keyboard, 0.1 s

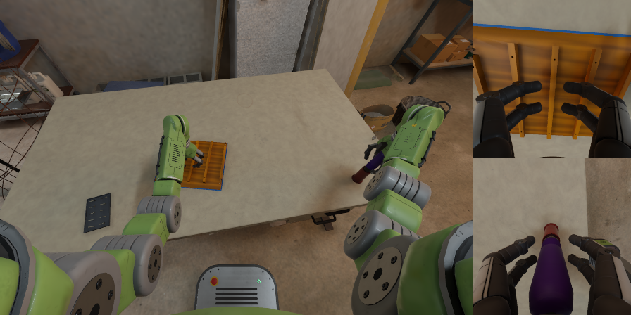R 562 683 426, 1 100 -1, 0 -1 -100, 53, tips 18 -34 146, 18 35 147, -18 34 146, -18 -34 146. L -212 763 478, 0 100 2, -100 0 4, 29, tips 18 23 131, 18 -22 131, -18 -23 131, -18 23 131. Base. Head 0 56. Camera 1577, 0 83 56, 100 0 0

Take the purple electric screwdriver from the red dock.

R> f3 s1 x1 L> x1
